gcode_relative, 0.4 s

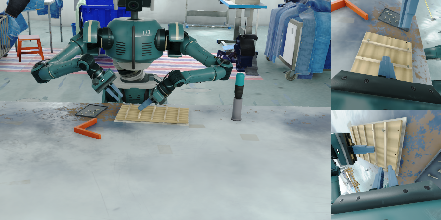R 404 -58 77, -4 66 -75, 16 -74 -66, 13. L 444 46 40, -8 -73 -68, -99 10 0, 0. Base. Camera 2244 73 705, -94 4 -35, 3 100 3

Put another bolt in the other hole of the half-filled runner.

T1 G91 G1 X11.1 Y-40.2 Z-0.8 A-7.6 B20.6 C-23.3 S12.3
